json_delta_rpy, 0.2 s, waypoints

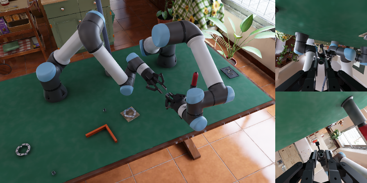R 423 188 888, 90 31 -31, -13 86 49, 22. L 513 194 903, -96 0 -26, 5 -98 -19, 16. Camera 1264 -281 1825, -66 25 -71, 38 92 -4

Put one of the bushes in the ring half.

{"right": {"position": {"x": 12.2, "y": 0.4, "z": 2.8}, "rotation": {"roll": 0.1, "pitch": 0.0, "yaw": 0.1}}, "left": {"position": {"x": 0.2, "y": 0.2, "z": -0.1}, "rotation": {"roll": 1.4, "pitch": -0.1, "yaw": 0.2}, "grip": 0.11}}
